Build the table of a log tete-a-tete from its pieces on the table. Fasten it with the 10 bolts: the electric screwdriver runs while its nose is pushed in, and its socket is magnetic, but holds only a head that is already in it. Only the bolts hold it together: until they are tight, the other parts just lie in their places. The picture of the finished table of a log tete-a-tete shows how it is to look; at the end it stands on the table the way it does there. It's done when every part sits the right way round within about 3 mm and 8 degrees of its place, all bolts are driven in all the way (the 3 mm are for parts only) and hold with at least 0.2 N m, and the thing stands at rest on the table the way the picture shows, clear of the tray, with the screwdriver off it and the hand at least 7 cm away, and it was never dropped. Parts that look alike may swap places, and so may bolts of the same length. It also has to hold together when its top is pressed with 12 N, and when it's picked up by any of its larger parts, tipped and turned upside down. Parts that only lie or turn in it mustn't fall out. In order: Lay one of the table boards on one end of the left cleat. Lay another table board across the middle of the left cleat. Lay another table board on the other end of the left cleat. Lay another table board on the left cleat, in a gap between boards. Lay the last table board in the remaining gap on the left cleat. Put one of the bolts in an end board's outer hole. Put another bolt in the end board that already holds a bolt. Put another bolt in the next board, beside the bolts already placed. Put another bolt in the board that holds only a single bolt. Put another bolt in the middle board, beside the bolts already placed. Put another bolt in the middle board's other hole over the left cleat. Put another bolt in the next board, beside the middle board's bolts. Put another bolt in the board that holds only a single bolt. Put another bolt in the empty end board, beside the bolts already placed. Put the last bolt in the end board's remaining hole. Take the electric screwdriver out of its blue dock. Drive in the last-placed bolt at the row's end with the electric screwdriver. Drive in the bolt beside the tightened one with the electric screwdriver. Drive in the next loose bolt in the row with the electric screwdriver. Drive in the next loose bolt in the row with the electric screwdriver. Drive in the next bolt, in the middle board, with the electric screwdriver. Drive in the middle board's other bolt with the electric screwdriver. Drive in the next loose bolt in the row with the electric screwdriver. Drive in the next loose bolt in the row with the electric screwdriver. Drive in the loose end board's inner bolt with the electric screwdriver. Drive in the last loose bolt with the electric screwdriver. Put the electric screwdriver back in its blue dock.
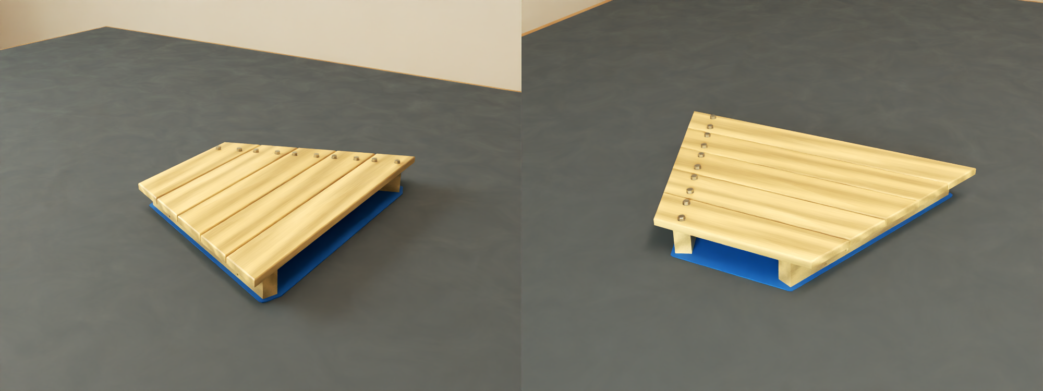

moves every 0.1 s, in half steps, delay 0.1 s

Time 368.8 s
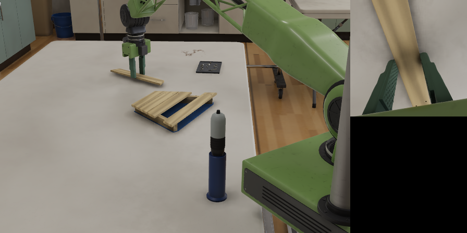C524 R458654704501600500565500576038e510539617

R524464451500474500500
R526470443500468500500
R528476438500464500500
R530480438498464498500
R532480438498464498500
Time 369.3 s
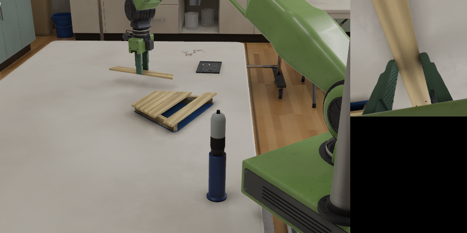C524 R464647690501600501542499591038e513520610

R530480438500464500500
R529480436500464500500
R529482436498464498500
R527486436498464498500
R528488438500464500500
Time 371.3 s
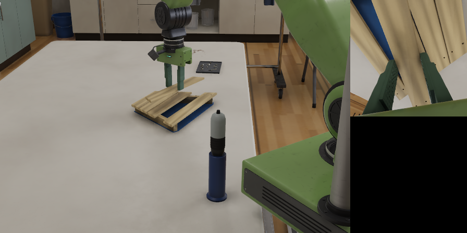C524 R494640623501600501421500561038e525474579

R518530464500480500500
R510536476500488498500
R505532491
R502522498
R502510500
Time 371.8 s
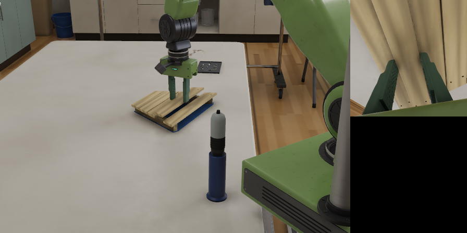C524 R497647616501600501414500550038e522477580

hold
hold
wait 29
R500502502
R500504502
R500508502
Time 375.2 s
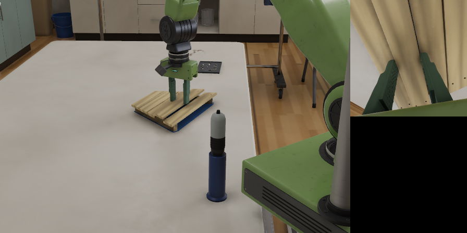C524 R498648617501600501414500551038e522478581

R500510500
R500510500
R500506500
R500504500
hold
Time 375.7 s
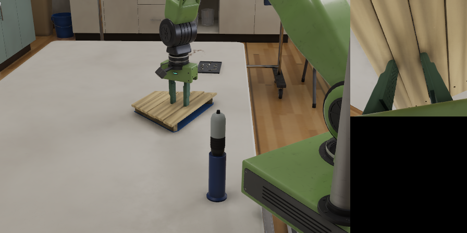C524 R498650617501600501414500551038e521479582

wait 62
R500502500500500500514
R500502500500500500507
hold
hold
hold
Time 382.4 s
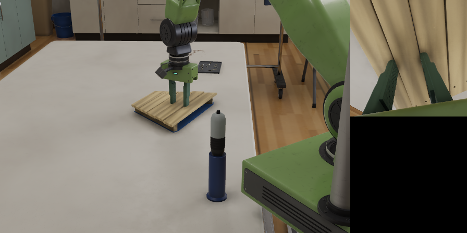C524 R498650617500600501414500551039e521479582

hold
hold
R500498502500498500500
R498490502
R503478508500494498500
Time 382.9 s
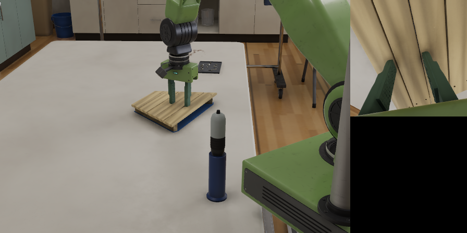C524 R498650617500600501413500550045e522479582

R507470515502488498500
R511472528503478495500
R511480541505472495500
R512488547505468493500
R513490549505464493500
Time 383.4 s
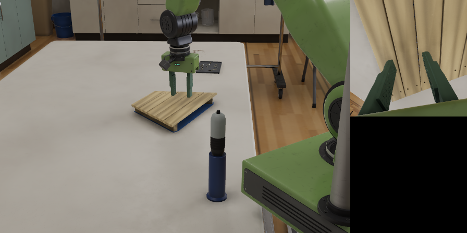C524 R500644622503600504407501537045e525476580

R511490549505464493500
R513490549505464493500
R514492546506464491500
R514494544506466491500
R512496545506466491500
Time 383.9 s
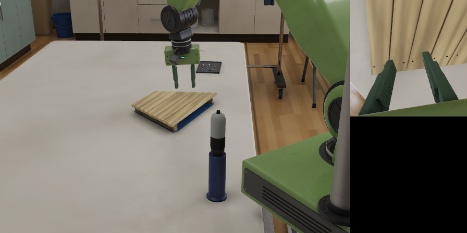C524 R503641635508599510400507505045e527477583

R513496549506466491485
R513498549504464489500
R513496549504464489500
R513496551506466489500
R515498550506466489500
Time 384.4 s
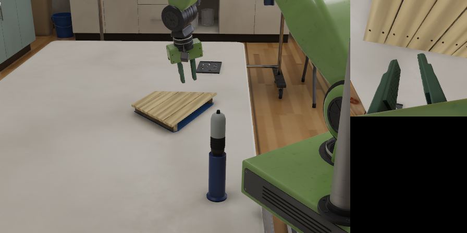C524 R506640648512598517405516473030e529479586

R513498552506464489500
R513498551506464489500
R513498551506464487500
R515498550505464485500
R513496552505464485500
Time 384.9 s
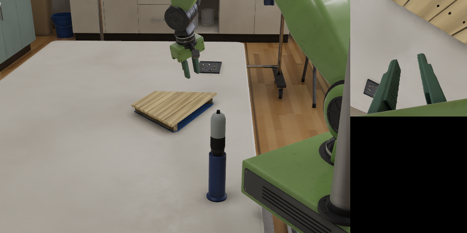C524 R510640661515595526421528445030e530482591

R511494553506464487500
R511496553507466484500
R511498551507466484500
R511498553505464483500
R514498554505464483500
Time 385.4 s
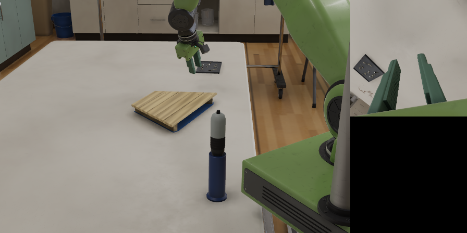C524 R513639676518591537451541424030e532486596

R514500554507466482500
R514500554507466482500
R511500553507466482500
R511500553507466482500
R511500551507466481500
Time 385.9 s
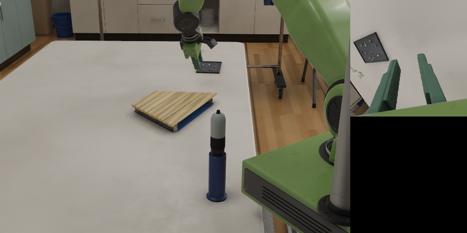C524 R517639689519586547481550416030e534490600

R513500549505468481500
R511502549505470481500
R509502549507470481500
R509502549507468481500
R512500547507470481500
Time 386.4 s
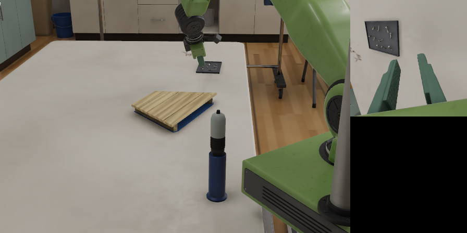C524 R520640702519581556515554417030e536495605

R513502549507470481500
R511504551506470479500
R511502549506470479500
R510502547508470478500
R511502549508472478500
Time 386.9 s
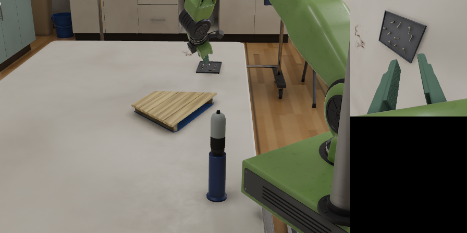C524 R523640715516574565548552429030e539501610

R513504551506472479500
R513502549506472479500
R513500549508472478500
R509504549508472476500
R509504549508472476500
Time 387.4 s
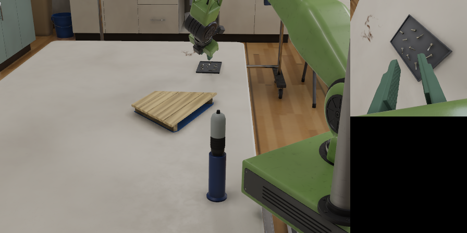C524 R526641728512567573574543448030e542507616

R509504549508472476500
R510504547508472476500
R510508547508474476500
R510506545508474476500
R508506547508474476500
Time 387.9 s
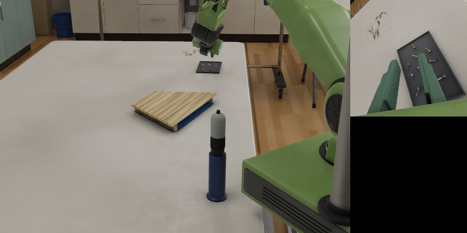C524 R529642741507560580592527472030e546514622

R508508547510474474500
R508514545510474476500
R507518541508478478500
R508526531505482483500
R502532522504488487500
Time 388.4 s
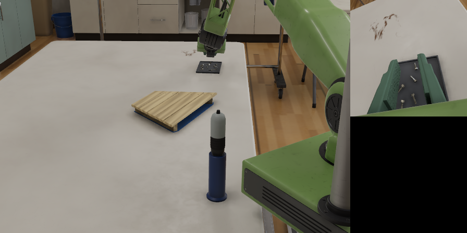C524 R531646754501552585600505497030e551525629

R502528512503494493500
R501524504
R500510500
R500504500
hold
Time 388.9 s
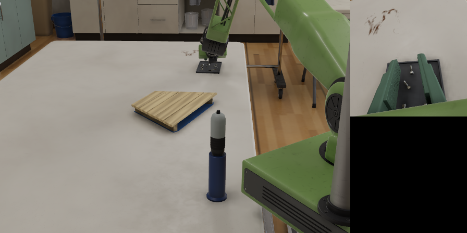C524 R532651756499551586600500501030e551530631

hold
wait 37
R500500500500498500482
hold
hold
hold
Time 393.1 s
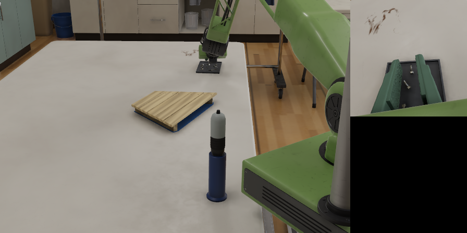C524 R532652756498551586600500502016e552530631

R500504500
R500510500500502500500
R500514500
R500512500
R500508500
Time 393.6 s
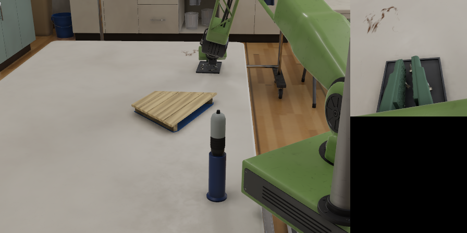C524 R532654756499551586600500501012e551532632

R500506500
R500504500
hold
R500500500500500500488
hold
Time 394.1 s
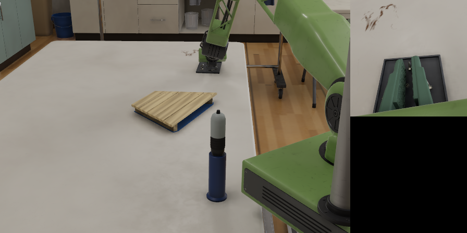C524 R532655756499551586600500501012e551533632

hold
hold
hold
hold
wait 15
R500496500
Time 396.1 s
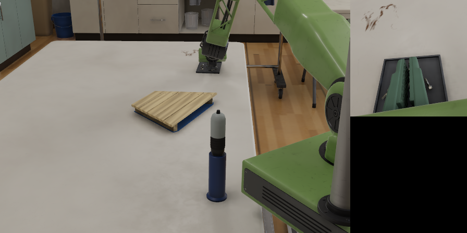C524 R532655756499551586600500501006e551533632

R500490500
R501480492498502502500
R501472482495506505500
R500468465491510508500
R499470449486514511500
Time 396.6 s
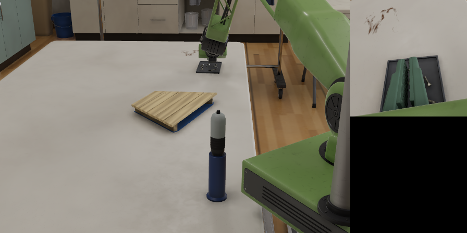C524 R532650753500553585600503498006e551528630

R501474435482518515500
R500480429480522516500
R499486427478522516500
R497488427479522518500
R499488425479522518500
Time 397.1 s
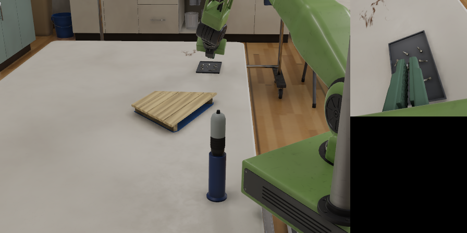C524 R531644736506566575597515479006e549513622

R499490423479522518500
R498490421479522518500
R498492421476522516500
R497492423476522516500
R497492427478520516500
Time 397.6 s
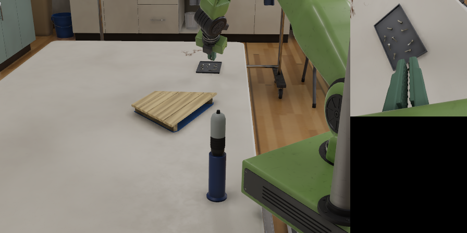C524 R531641715508580560587524457006e548500613

R498494429480520516500
R499496435482518515500
R499498437482518515500
R500500441482518515500
R498500441484516513500
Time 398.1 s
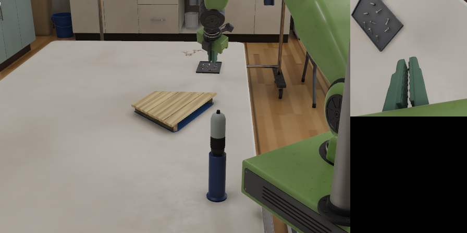C524 R530640698505589545574527439006e549490606

R498498443484516513500
R496500444484516513500
R496498442484516513500
R495498438482516513500
R495498438482518515500
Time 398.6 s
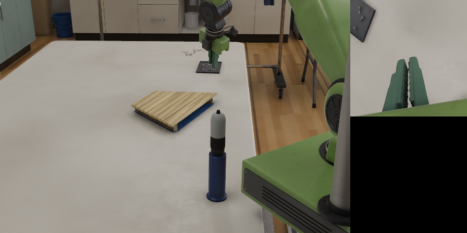C524 R529639683500595532561526425006e550484602

R495500436480520516500
R496500432480520516500
R495500428481520518500
R493502426481520518500
R491504426479520518500
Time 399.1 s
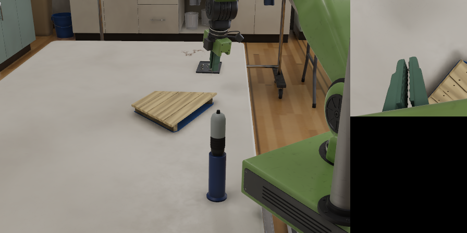C524 R528639665490598517542520412006e553479597

R491506426477520518500
R493506426479522518500
R493508426479522518500
R494512430478520516500
R494516442482516513500
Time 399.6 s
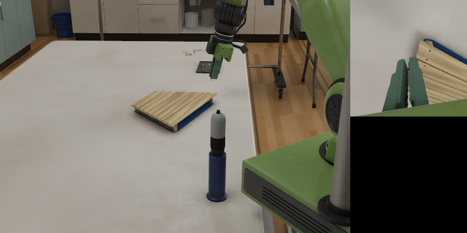C524 R525640645476597503521508403006e556475595

R494518456488512510500
R497518474493508507500
R502516487
R501508494498500502500
R500502498498500500500
